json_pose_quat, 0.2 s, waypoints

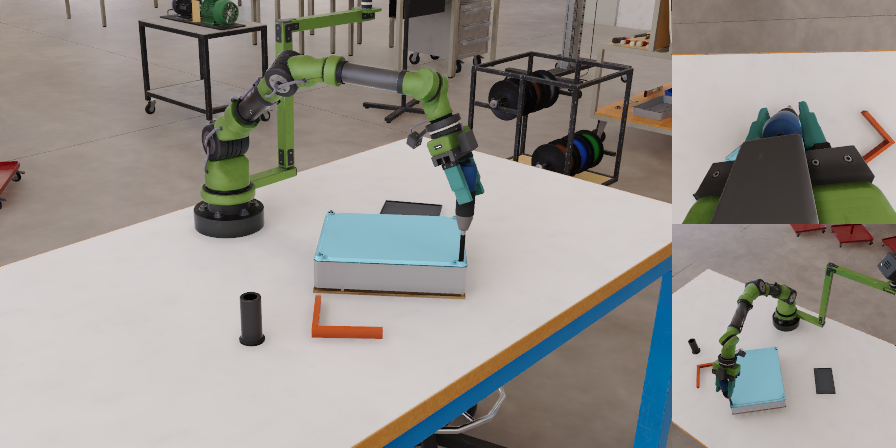R 633 100 228, 45 8 -89, 18 -98 0, 41. Camera 1523 -1155 803, -65 65 -39, 71 71 0
{"arm": {"position": [0.633, 0.100, 0.228], "rotation": [0.019, -0.968, -0.088, -0.234], "gripper": 0.041}}

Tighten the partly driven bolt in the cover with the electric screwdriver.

{"arm": {"position": [0.633, 0.100, 0.235], "rotation": [0.020, -0.968, -0.088, -0.233], "gripper": 0.001}}
